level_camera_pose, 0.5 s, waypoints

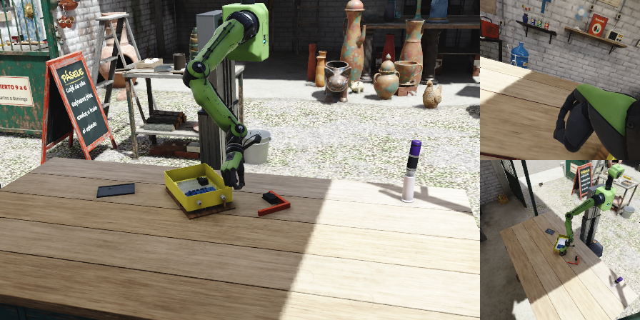R -23 721 1547, 21 92 -33, -45 -21 -87, 0, tips 18 41 106, 20 53 107, 6 45 66, -10 42 59. Base. Camera 1590, -1 37 93, 100 3 0
R494680637521592467455479413000t500500500i500500500m500500500r500500500 B500500500

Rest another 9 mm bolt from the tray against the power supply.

R505684648502595468429479433000t500502499i500498498
